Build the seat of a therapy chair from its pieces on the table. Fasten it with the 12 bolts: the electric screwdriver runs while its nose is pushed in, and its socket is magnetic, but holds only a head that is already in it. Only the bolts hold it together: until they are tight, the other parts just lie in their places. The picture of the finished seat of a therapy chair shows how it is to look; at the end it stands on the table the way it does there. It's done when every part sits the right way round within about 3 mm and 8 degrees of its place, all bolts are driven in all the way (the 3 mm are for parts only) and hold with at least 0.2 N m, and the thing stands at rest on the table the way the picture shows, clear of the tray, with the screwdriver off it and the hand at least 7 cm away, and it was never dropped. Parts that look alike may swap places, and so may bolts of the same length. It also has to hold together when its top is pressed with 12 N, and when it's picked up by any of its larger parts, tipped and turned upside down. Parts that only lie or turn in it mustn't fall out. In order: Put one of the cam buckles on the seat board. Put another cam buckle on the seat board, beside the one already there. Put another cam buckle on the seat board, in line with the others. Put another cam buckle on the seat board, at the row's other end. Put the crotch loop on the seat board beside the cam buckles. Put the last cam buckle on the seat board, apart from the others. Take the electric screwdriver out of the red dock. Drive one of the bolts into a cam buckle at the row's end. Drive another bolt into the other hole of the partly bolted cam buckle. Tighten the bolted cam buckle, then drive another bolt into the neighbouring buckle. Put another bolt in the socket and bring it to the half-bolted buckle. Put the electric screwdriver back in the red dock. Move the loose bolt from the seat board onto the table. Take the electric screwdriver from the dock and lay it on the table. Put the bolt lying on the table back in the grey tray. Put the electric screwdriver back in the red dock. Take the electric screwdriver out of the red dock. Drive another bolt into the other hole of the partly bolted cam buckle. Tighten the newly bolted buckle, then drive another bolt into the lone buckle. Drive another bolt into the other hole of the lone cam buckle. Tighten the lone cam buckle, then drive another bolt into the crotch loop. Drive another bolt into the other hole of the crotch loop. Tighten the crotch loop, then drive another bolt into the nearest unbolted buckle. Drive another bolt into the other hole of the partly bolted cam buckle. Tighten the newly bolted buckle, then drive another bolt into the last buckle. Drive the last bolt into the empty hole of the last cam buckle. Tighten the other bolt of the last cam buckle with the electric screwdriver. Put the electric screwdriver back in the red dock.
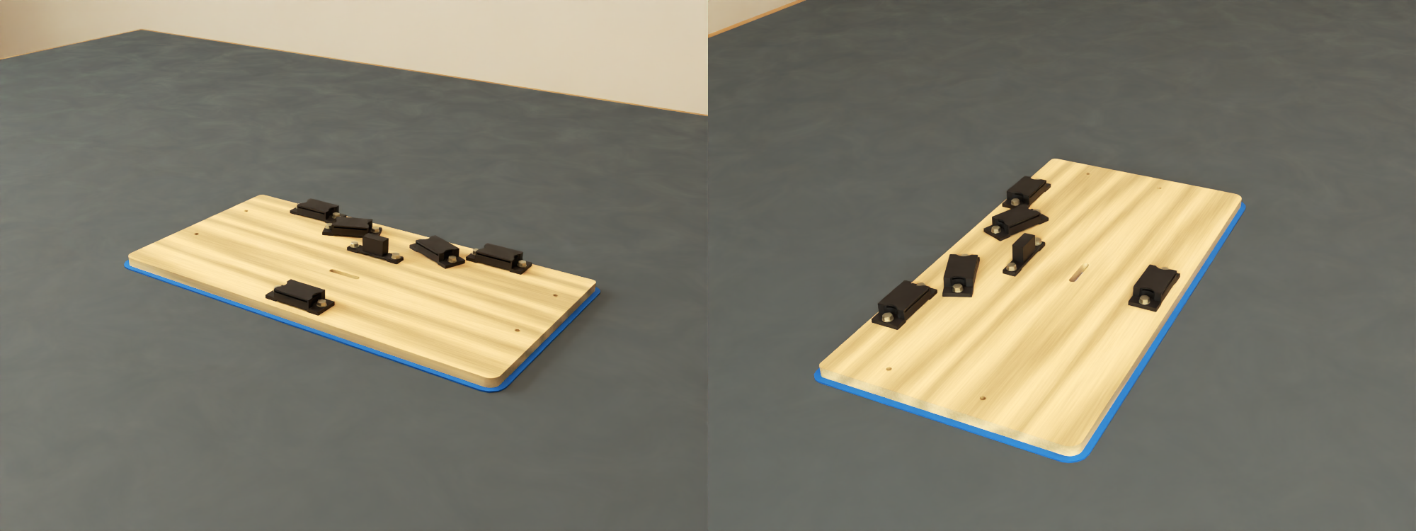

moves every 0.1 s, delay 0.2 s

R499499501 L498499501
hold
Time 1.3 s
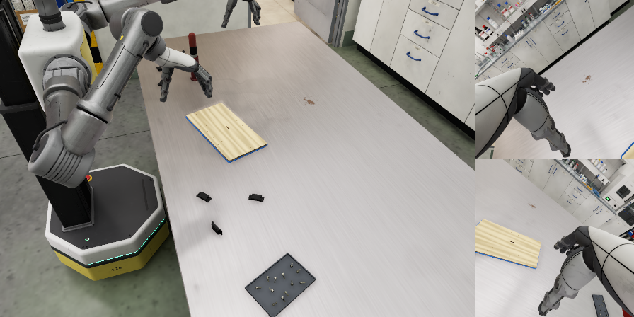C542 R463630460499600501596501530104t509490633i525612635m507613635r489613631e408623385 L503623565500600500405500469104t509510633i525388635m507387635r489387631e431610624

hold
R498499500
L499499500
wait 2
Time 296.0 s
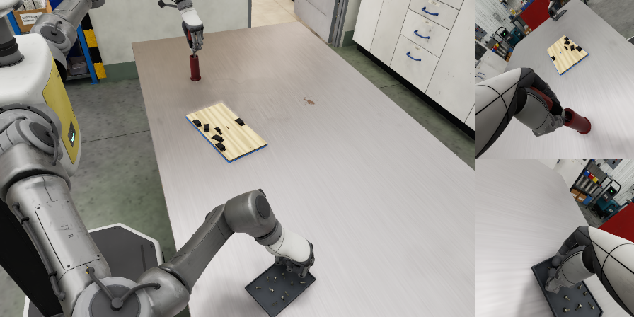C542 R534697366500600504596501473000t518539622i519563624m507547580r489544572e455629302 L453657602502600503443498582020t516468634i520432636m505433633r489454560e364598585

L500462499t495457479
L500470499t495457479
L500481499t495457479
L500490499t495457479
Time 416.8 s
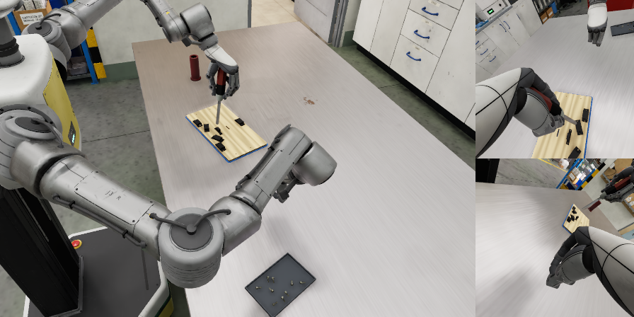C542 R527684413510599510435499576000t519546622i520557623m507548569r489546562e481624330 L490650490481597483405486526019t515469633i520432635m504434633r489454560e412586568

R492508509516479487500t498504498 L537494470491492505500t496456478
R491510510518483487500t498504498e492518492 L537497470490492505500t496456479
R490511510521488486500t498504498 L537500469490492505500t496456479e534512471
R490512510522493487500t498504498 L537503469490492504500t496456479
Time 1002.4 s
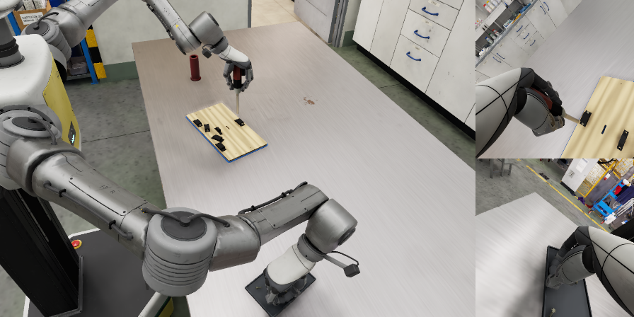C542 R528698345502600497407501464000t519544622i520556622m507548570r489546562e477615324 L501660519496600503400496495019t515469634i526433635m506434635r489453560e410582569

Rt498504499 L508500483t495469488
Rt498504499 L505504490t495469488
Rt498504499 L501506496t495469488
Rt498504499 L499504499t495469488
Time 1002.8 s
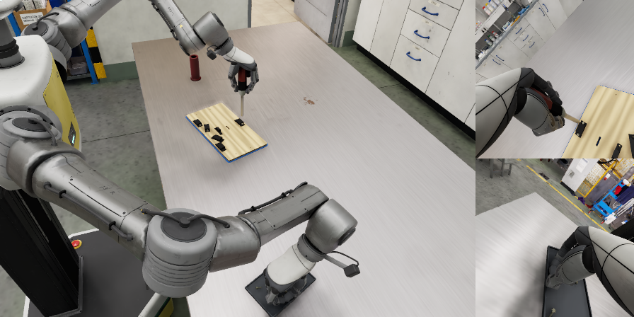C542 R528698345502600497407501464000t519544622i520556623m507548570r489546562e477615324 L505659511496600504400496495019t515469634i526433635m506434635r489453560e417582564

Rt498504499 Lt495469488
Rt498504499 L499499501t495469488
Rt498504499 Lt495469488
Rt498504499 Lt494469488
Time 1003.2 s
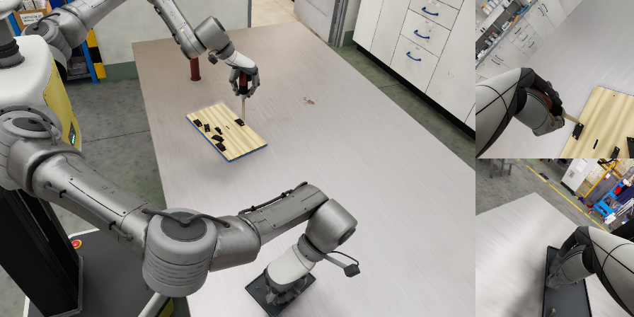C542 R528698345502600497407501464000t519545622i520556623m507548570r489546562e477615324 L505661510496600504400496495019t515469634i526433635m506434635r489453560e417583564

Rt498504499 Lt494469488
Rt498503499 Lt494469488
Rt498503498 Lt494469488
Rt498503498 Lt494469488
Rt498504499 Lt494470488
Rt498504499 Lt494470488
Rt498504499 Lt494470488
Rt498504499 Lt494470488
Rt498504499 Lt494470488
Rt498504499 Lt494470488
Rt498504499 Lt494470488
Rt498504499 Lt494469488
Rt498504499 Lt493469488
Rt498504499 Lt493470488
Rt498504499 Lt493470488
Rt498504499 Lt493470488
Rt498504499 Lt493470489m501512495
Rt498504499 Lt493470489
Rt498504499 Lt493469489
Rt498503499 Lt493469488m499512495
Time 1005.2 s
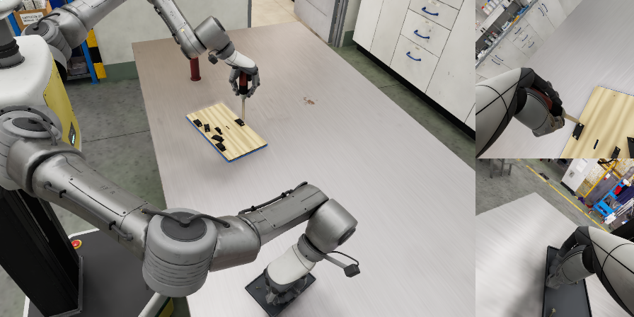C542 R528698345502600497407501464000t519545622i520556623m507548570r489546562e477615324 L505661510496600504400496495020t515470634i526434635m507434635r489453560e417583564

Rt498503498 Lt493469488m499511495
Rt498504498 Lt493469488
Rt498504499 Lt493469488m500512495
Rt498504499 Lt493469488
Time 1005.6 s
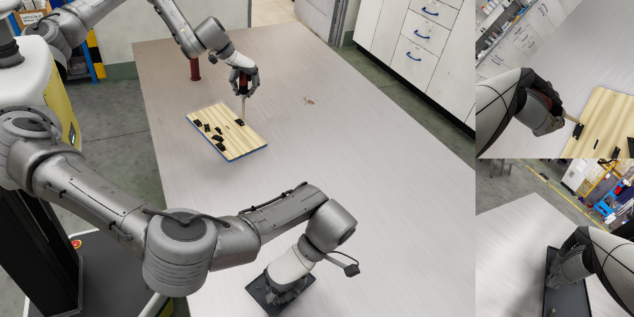C542 R528698345502600497407501464000t519544622i520556623m507548570r489546562e477615324 L505661510496600504400496495020t515470634i526434635m507434635r489453560e417583564

Rt498504499 Lt493469488
Rt498504499 Lt493469488m499511495
Rt498504499 Lt493469488
Rt498504499 Lt493469488
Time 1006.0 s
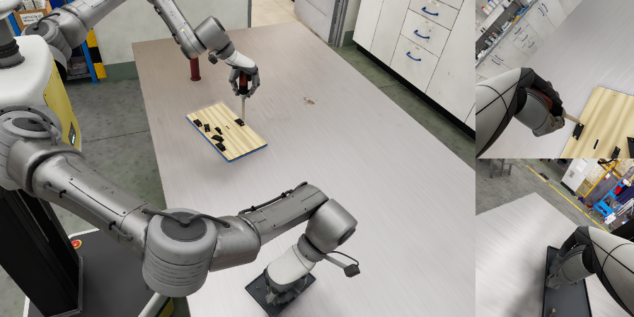C542 R528698345502600497407501464000t519544622i520556623m507548570r489546562e477615324 L505661510496600504400496495020t515470634i526434635m508434635r489453560e417583564

Rt498504499 Lt493469488m499512495
Rt498504499 L499501500t493469488
Rt498504499 L498505501t493469488
Rt498504499 L497507502t493469489
Rt498504499 L497508501t493469489
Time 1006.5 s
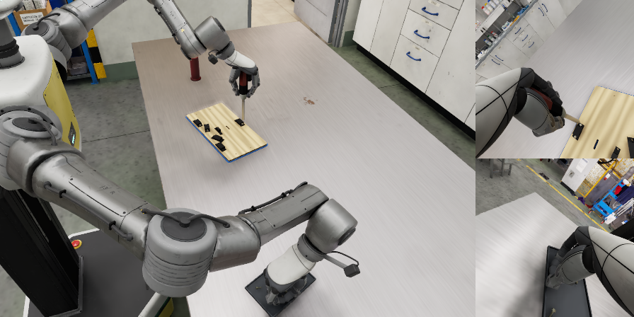C542 R528698345502600497407501464000t519545622i520556623m507548570r489546562e477615324 L505662510496600504400496495020t515470634i526434635m507434635r489453560e417584564

Rt498504499 L498507500t493469489
Rt498503498 L499504500t493469488
Rt498503498 L499502501t493469488
Rt498504499 L499502501t493469488
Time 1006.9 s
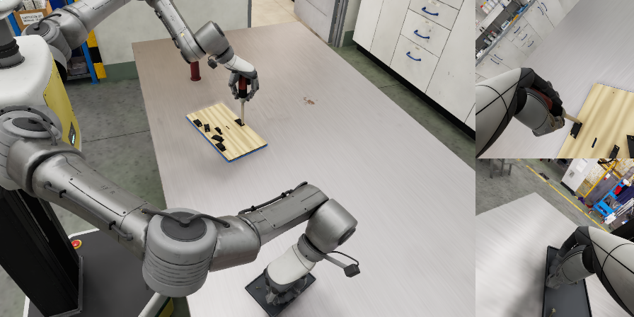C542 R528698345502600497407501464000t519545622i520556623m507548570r489546562e477615324 L505665511496600504400496495020t515470634i526434635m507434635r489453560e418586565

Rt498504499 L498503501t493470488
Rt498504499 L498503500t493470488
Rt498504499 L499505500t493470488
Rt498504499 L499506500t493470489
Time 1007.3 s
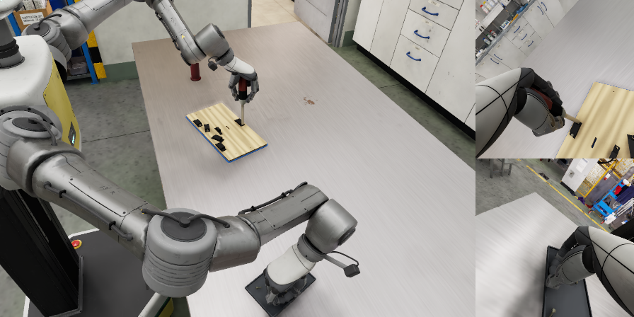C542 R528698345502600497407501464000t519544622i520556623m507548570r489546562e477615324 L505666511496600504400497495020t515470634i526434635m507434635r489453560e418587565

Rt498504499 Lt493469489
Rt498504499 L498505501t493469488
Rt498504498 Lt493469488
Rt498504498 L499505502t493469488
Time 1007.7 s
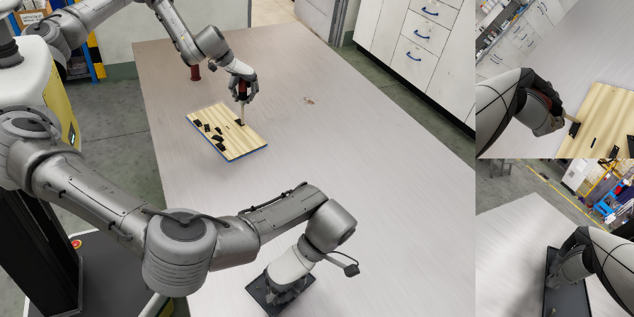C542 R528698345502600497407501464000t519544622i520556623m507548570r489546562e477615324 L505667511496600504400496495020t515470634i526434635m507434635r489453560e418587565

Rt498504499 L499505501t493469488
Rt498504499 L499505500t493469488
Rt498504499 Lt493469488
Rt498504499 L498505500t493469488
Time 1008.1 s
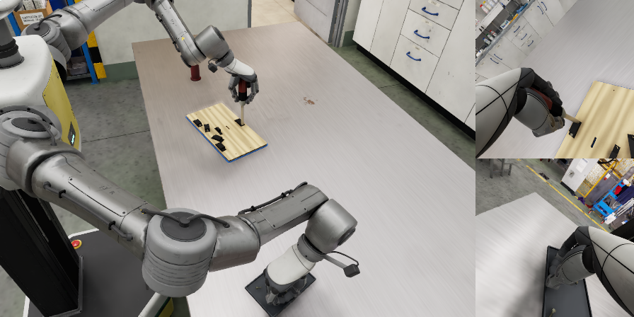C542 R528698345502600497407501464000t519544622i520556623m507548570r489546562e477615324 L505668511496600504400496495020t515470634i526434635m507434635r489453560e418588565

Rt498504499 Lt493469488
Rt498504499 Lt493469488
Rt498504498 Lt493469488
Rt498504498 Lt493469488
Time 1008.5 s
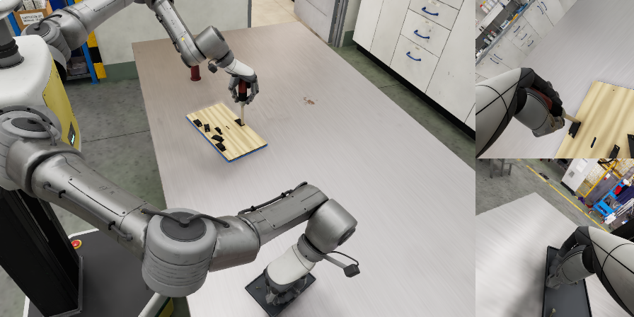C542 R528698345502600497407501464000t519544622i520556623m507548570r489546562e477615324 L505668511496600504400497495020t515470634i526434635m507434635r489453560e418588565

Rt498504499 Lt493469488
Rt498504499 Lt493469488
Rt498504499 Lt493469488
Rt498504499 Lt493469488
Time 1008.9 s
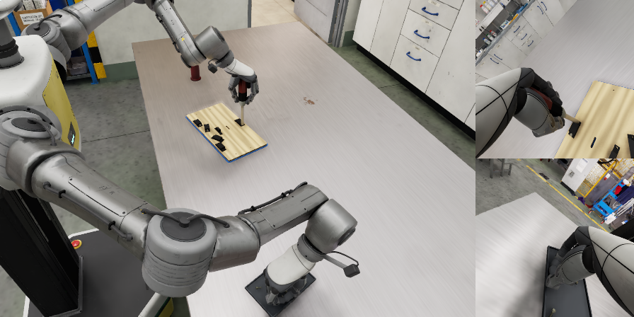C542 R528698345502600497407501464000t519544622i520556623m507548570r489546562e477615324 L505668511496600504400497495020t515470634i526434635m507434635r489453560e418588565

Rt498504499 Lt493469488
Rt498504499 Lt493469488
Rt498504498 Lt493469488
Rt498504498 L499503500t493469488
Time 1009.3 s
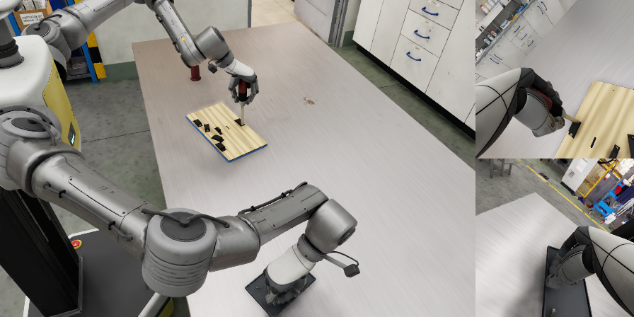C542 R528698345502600497407501464000t519544622i520556623m507548570r489546562e478615324 L505668511496600504400497495020t515470634i526434635m507434635r489453560e418588565

Rt498504499 Lt493469488
Rt498504499 Lt493469489
Rt498504499 Lt493469488
Rt498504499 Lt493469488
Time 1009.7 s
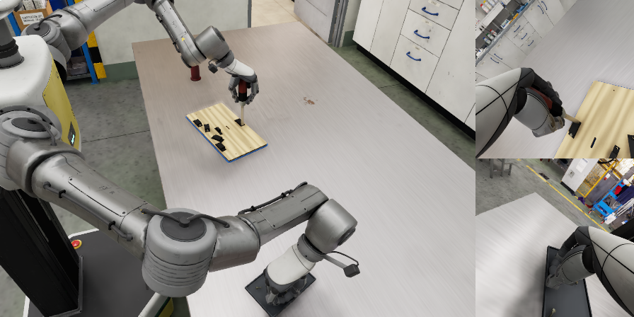C542 R528698345502600497407501464000t519544622i520556623m507548570r489546562e477615324 L505668511496600504400496495020t515470634i526434635m507434635r489453560e418588565

Rt498504499 Lt493469488
Rt498504499 Lt493469488
Rt498504498 L498502500t493469488
Rt498504498 L498500500t493469488
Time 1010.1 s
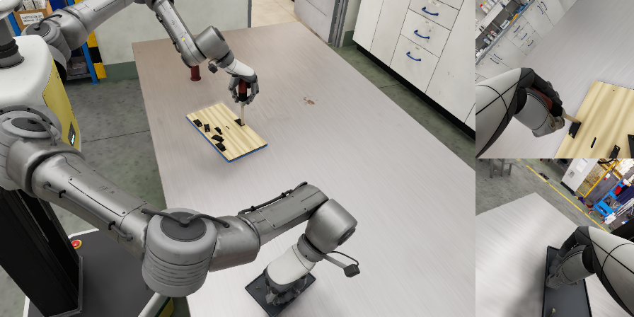C542 R528698345502600497407501464000t519545622i520556623m507548570r489546562e477615324 L505668511496600504400496495020t515470634i526434635m507434635r489453560e418588565

Rt498504499 L499498500t493469488
Rt498504499 Lt493469488
Rt498504499 L498499500t493469488
Rt498504499 L498499500t493469488
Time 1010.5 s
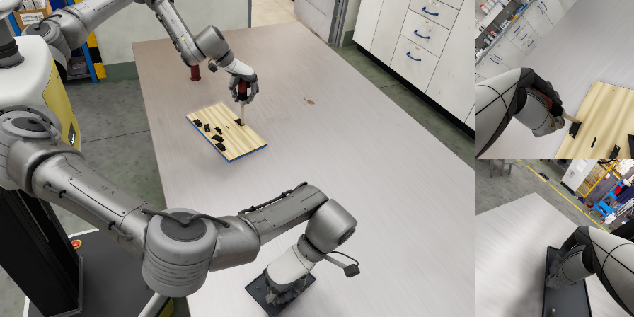C542 R528698345502600497407501464000t519544622i520556623m507548570r489546562e477615324 L505668511496600504400496495020t515470634i526434635m507434635r489453560e418588565

Rt498504499 Lt493469488
Rt498504499 Lt493469488
Rt498504499 Lt493469488
Rt498504499 Lt493469488
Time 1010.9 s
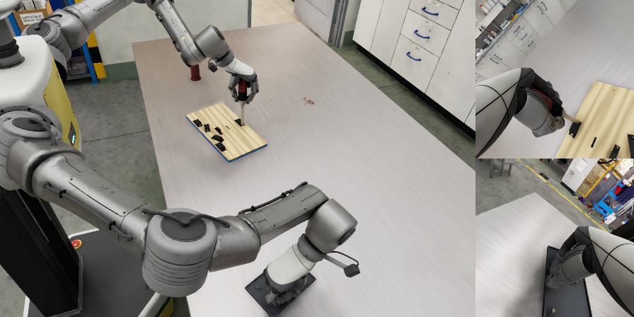C542 R528698345502600497407501464000t519545622i520556623m507548570r489546562e477615324 L505668511496600504400496495020t515470634i526434635m507434635r489453560e418588565

Rt498503498 Lt493469488
Rt498503498 Lt493469489
Rt498503499 Lt492469489
Rt498504499 Lt492469488
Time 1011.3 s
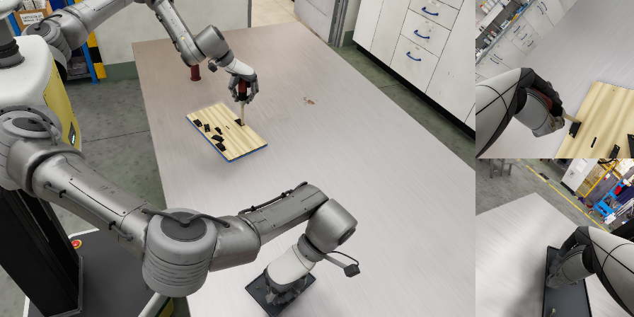C542 R528698345502600497407501464000t519544622i520556623m507548570r489546562e477615324 L505668511496600504400496495020t515470634i526434635m507434635r489453560e418588565

Rt498504499 Lt492469488
Rt498504498 Lt492469488
Rt498504499 Lt492469488
Rt498504499 Lt492469488
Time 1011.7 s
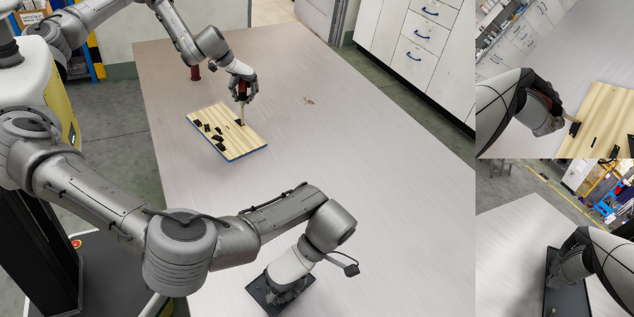C542 R528698345502600497407501464000t519544622i520556623m507548570r489546562e477615324 L505668511496600504400496495020t515470634i526434635m507434635r489453560e418588565

Rt498504499 Lt492469489
Rt498504499 Lt492469489
Rt498504499 Lt492469488
Rt498504499 Lt492469488
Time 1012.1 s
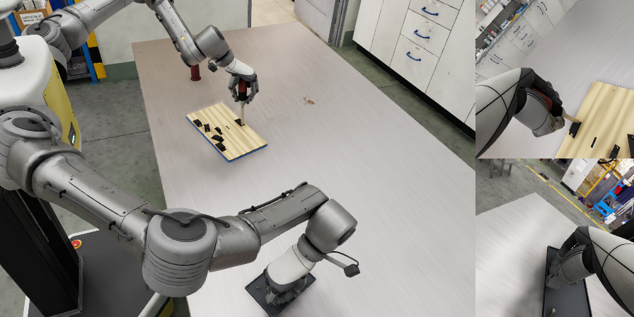C542 R528698345502600497407501464000t519544622i520556623m507548570r489546562e477615324 L505668511496600504400496495020t515470634i526434635m507434635r489453560e418588565

Rt498504499 Lt492469488
Rt498504499 Lt492469489
Rt498504499 L499497500t492469489
Rt498504498 L499487500t492469489e500489497
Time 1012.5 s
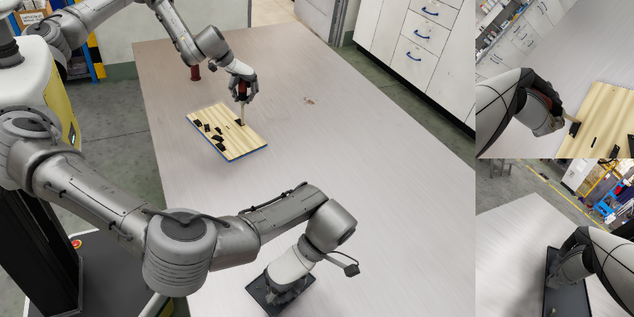C542 R528698345502600497407501464000t519545622i520556623m507548570r489546562e477615324 L505668511496600504400496495020t515470634i526434635m507434635r489453560e418588565

Rt498503499 L500476500t492469489
Rt498503499 L502479500t492469488
Rt498504499 L503491501t492469488
Rt498504498 L503498502t492469488
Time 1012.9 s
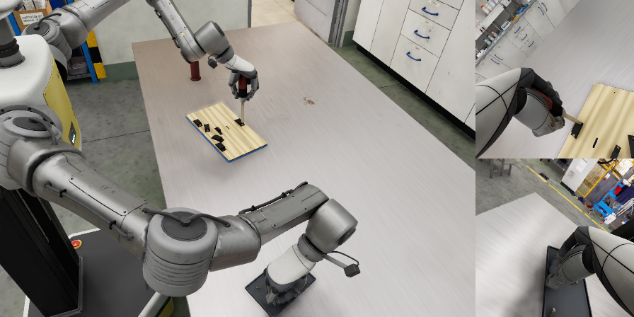C542 R528698345502600497407501464000t519545622i520556623m507548570r489546562e477615324 L505662511496600504400497495020t515470634i526434635m507434635r489453560e417583565

Rt498504499 Lt492469489
Rt498504499 Lt492469489
Rt498504499 Lt492469488i497515494
Rt498504499 Lt492469488
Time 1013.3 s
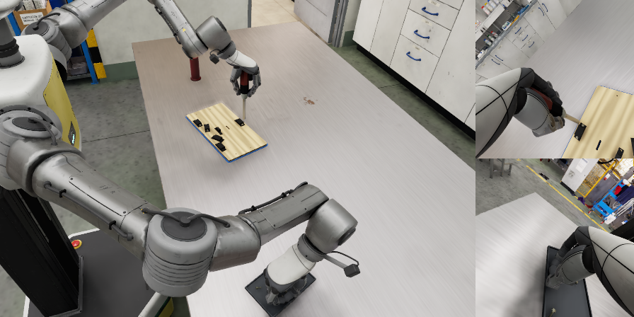C542 R528698345502600497407501464000t519545622i520556623m507548570r489546562e477615324 L506661512496600504400496495020t515470634i526434635m507434635r489453560e417583564

Rt498504499 Lt492469488
Rt498504499 Lt492469489
Rt498503499 Lt492469489
Rt498503499 Lt492469489
Rt498503499 Lt492469489
Rt498504499 Lt492469488
Rt498504499 Lt492469488
Rt498504499 Lt492469488
Rt498503499 Lt492469489
Rt498503498 Lt492469489
Rt498503498 Lt492469489
Rt498504499 Lt492469488
Rt498504499 Lt492469488
Rt498504499 Lt492469488
Rt498504499 Lt492469489
Rt498504499 Lt492469489
Rt498504499 Lt492469489
Rt498504499 Lt492469488
Rt498504499 Lt492469488
Rt498504499 Lt492469488
Rt498504499 Lt492469489
Rt498503499 Lt492469489
Rt498503499 Lt492469488
Rt498503499 Lt492469488
Rt498504499 Lt492469488i498514494
Rt498504499 Lt491469489
Rt498504499 Lt491470489
Rt498503499 Lt491470489i497514495
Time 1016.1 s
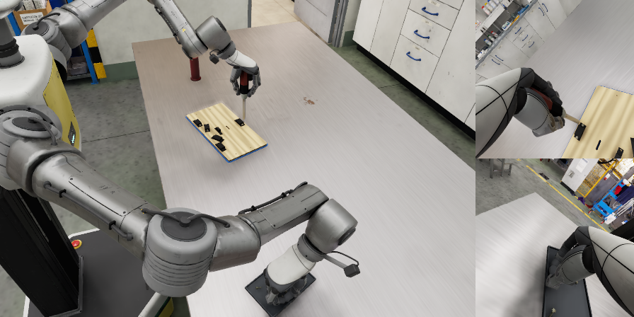C542 R528698345502600497407501464000t519545622i520556623m507548570r489546562e477615324 L506661512496600504400496495020t515470634i526434635m507434635r489453560e417583564

Rt498503498 Lt491470489
Rt498503498 Lt492470489
Rt498504499 Lt492470489
Rt498504499 Lt492470489
Rt498504499 Lt492470489
Rt498504499 Lt492470489
Rt498504499 Lt492470489
Rt498504499 Lt492470489
Rt498504499 Lt492470489
Rt498504499 Lt492470489
Rt498504499 Lt492470489
Rt498504499 Lt492470489
Rt498504499 Lt492470489
Rt498503499 Lt492470489
Rt498503498 Lt492470489
Rt498503498 Lt492470489
Rt498504499 Lt492470489
Rt498504499 Lt492470489
Rt498504499 Lt492470489
Rt498504499 Lt492470489
Rt498504499 Lt492470489
Rt498504499 Lt492470489
R499499500t498504499 Lt492470489
R499495500t498504499 Lt492470489
R500489504500502500500t498504498 Lt492470489
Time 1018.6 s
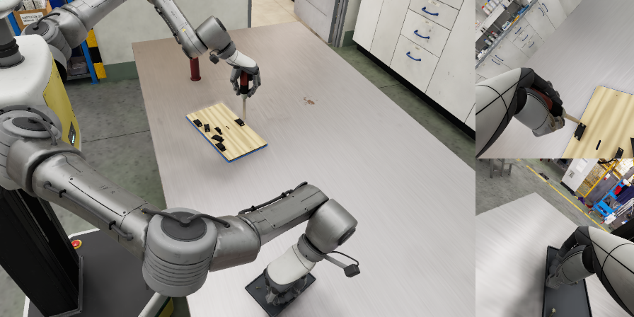C542 R528698345502600497407501464000t519545622i520556623m507548570r489546562e477615324 L506661512496600504400496495020t515470634i527434635m507434635r489453560e417583564

R500482511500505500500t498503498 Lt492470489
R502478521500509500500t498503498 Lt492470489
R504477533500514500500t498503498 Lt492470489
R505478541501518500500t498504499e514495522 Lt492470489
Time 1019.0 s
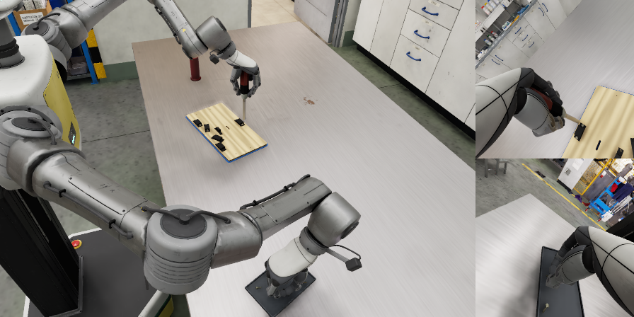C542 R529691349502600496404501471000t519544622i520556623m507548570r489546562e478612325 L506661512496600504400496495020t515470634i527434635m507434635r489453560e417583564

R504479545504520501500t498504499 Lt492470489
R503482546509520500500t498504499 L499496499t492470489
R501486545514520499500t498504498 L500493495499500501500t492470489
R498491544517520499500t498504498e499501498 L504489488496500502500t492470489
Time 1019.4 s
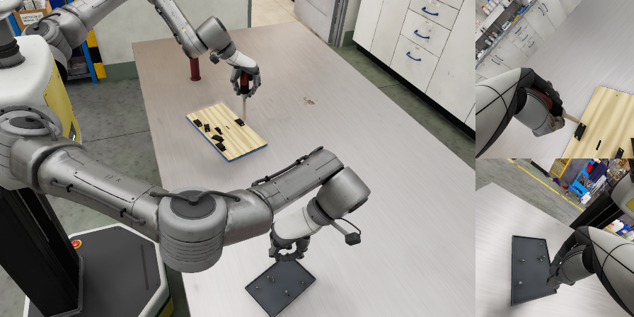C542 R531683369502600502400502499000t519545622i520556623m507548570r489546562e482610331 L506661512496600504400496495020t515470634i527434635m507434635r489453560e417583564

R495495544518519498500t498504498 L510485479493500502500t492470489
R493499545519518496500t498503498 L514483471491501503500t492470489
R492503545520517494500t498503498e489509483 L516485464489501504500t492470489
R490506544521515493500t498504499 L518485459487500504500t492470489
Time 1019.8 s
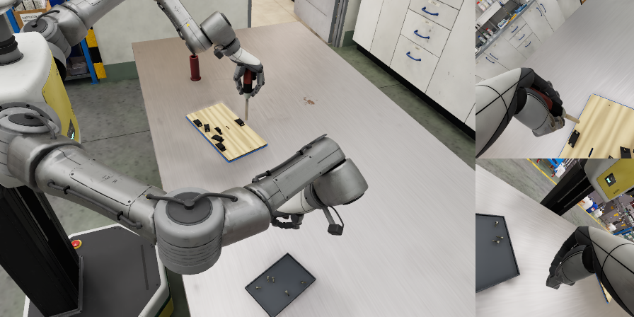C542 R530680389509596525404501528000t519545622i520556623m507548570r489546562e480611328 L510656503492600494400492496020t515470634i526434635m507434635r489453560e422580560

R487510544521513492500t498504499e489514484 L518488458486500505500t492470489
R485515543521509492500t498504499 L518492459486500505500t492470489e523510475
R484518542520504491500t498503498 L518493460487500504500t492470488m499512494
R485520538518502491500t498503498 L518494459487500504500t492470489
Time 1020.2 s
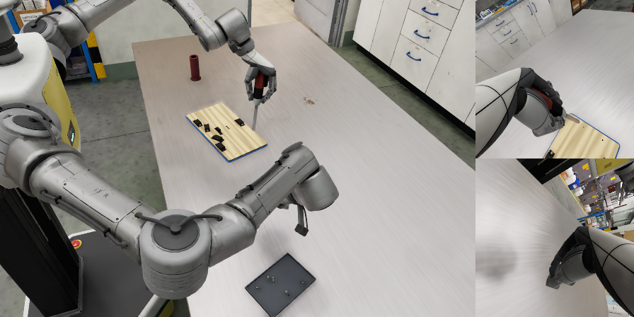C542 R526685409525584548411500546000t519545622i520556623m507548570r489546562e475616321 L518652484484595474401483499020t515470634i526434635m507434635r489453560e432581551

R487520531515501492500t498503498e497527502 L517500460486500505500t493470489
R490518522511500494500t498504499 L517504461487500504500t492470489
R494514512t498504499 L516509462488500503500t492470489
R497511504502500498500t498504499 L511515465490500503500t492470489
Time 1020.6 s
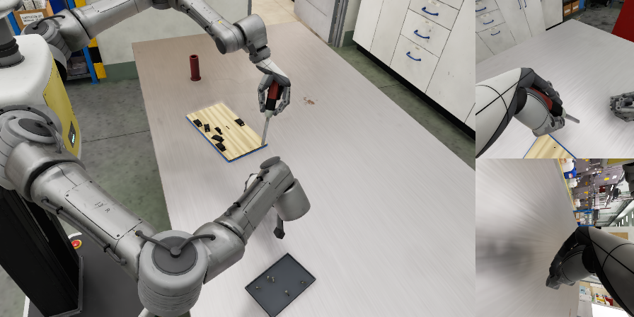C542 R521692424534569564412499547000t519544622i520556623m507548570r489546562e474626320 L527651465477587456403476504019t515470634i526434635m507434635r489453560e442587541

R499506501501500499500t498503499 L504519471493500502500t492470489
R499503500t498503498 L498522478t492470489e509515486
Rt498503498 L494520484t492470489
Rt498503498 L494515489t492470489
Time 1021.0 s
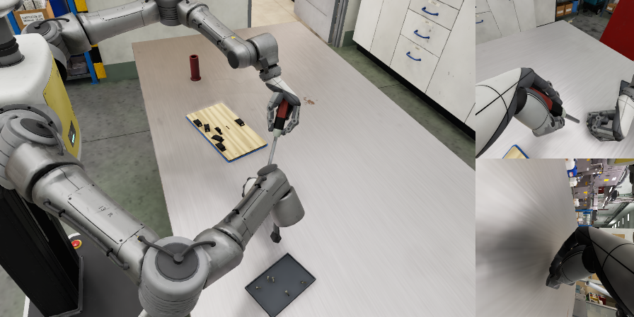C542 R521696425535567565412499547000t519545622i520556623m507548570r489546562e473630321 L530659451473581448404473507019t515470634i526434635m507434635r489453560e448596533

R499498501t498504499 L495510493t492470489
Rt498504499 L497505497499499500500t492470489
Rt498504499 L498501500t492470489
Rt498503499 Lt492470489
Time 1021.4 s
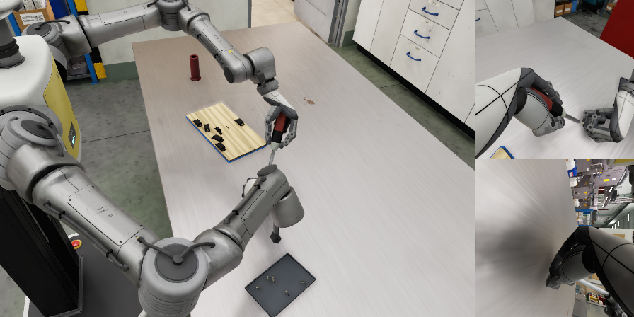C542 R521696425535567565412499547000t519545622i520556623m507548570r489546562e473630321 L528664447474581447404473506019t515470634i526434635m507434635r489453560e449598531

Rt498503498 Lt492470489i497515494
Rt498503498 Lt492470489
Rt498503498 Lt492470489
Rt498504499 Lt492470489
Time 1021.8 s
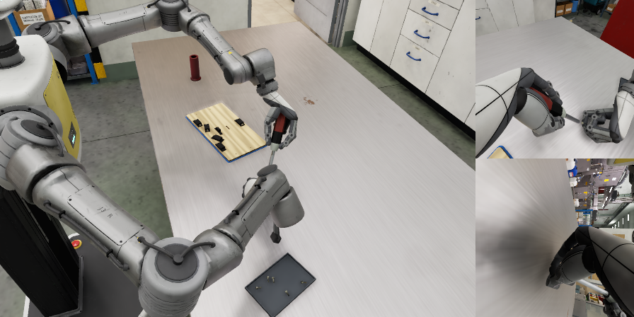C542 R521696425535567565412499547000t519544622i520556623m507548570r489546562e473630321 L528665447474580447404473506019t515470634i527434635m507434635r489453560e449598532

Rt498504499 Lt493470489
Rt498504499 Lt493470489
Rt498503499 Lt493470489
Rt498503498 Lt493470489
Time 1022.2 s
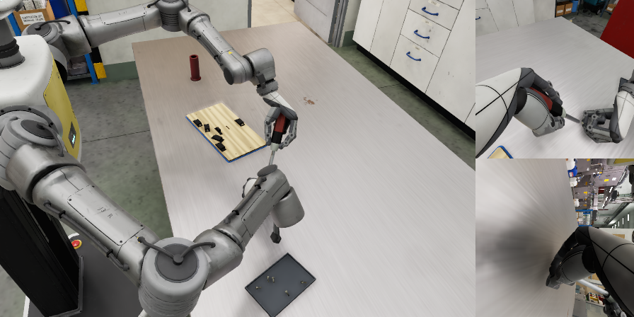C542 R521696425535567565412499547000t519545622i520556623m507548570r489546562e473630321 L528665447474580447404473506019t515470634i527434635m507434635r489453560e449598532

Rt498503498 Lt493470489
Rt498503499 Lt493470489
Rt498504499 Lt493470489
Rt498504499 Lt493470489
Rt498503499 Lt493470489
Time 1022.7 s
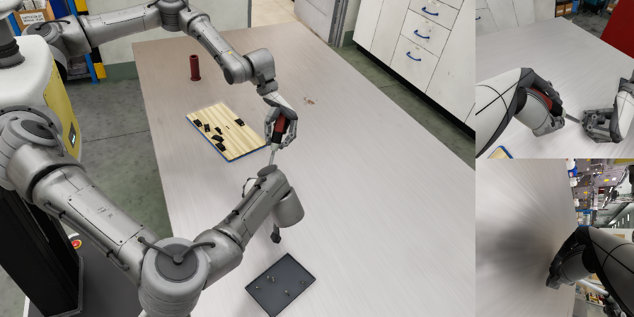C542 R521696425535567565412499547000t519544622i520556623m507548570r489546562e473630321 L528665447474580447404473506019t515470634i527434635m507434635r489453560e449598532

Rt498503498 Lt493470489
Rt498503498 Lt493470489
Rt498503498 Lt493470489
Rt498504499 Lt493470489
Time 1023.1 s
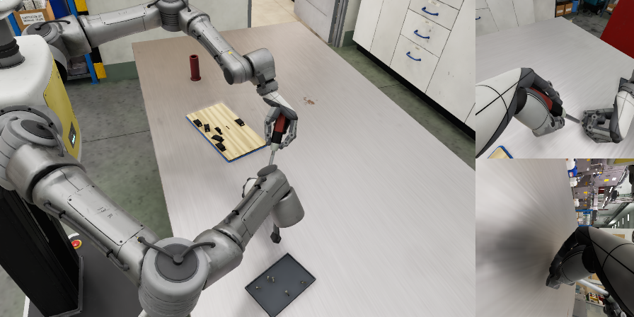C542 R521696425535567565412499547000t519544622i520556623m507548570r489546562e473630321 L528665447474580447404473506019t515470634i527434635m507434635r489453560e449598532

Rt498504499 Lt493470489
Rt498504499 Lt493470489i496515494
Rt498503499 Lt493470489
Rt498503498 Lt493470489
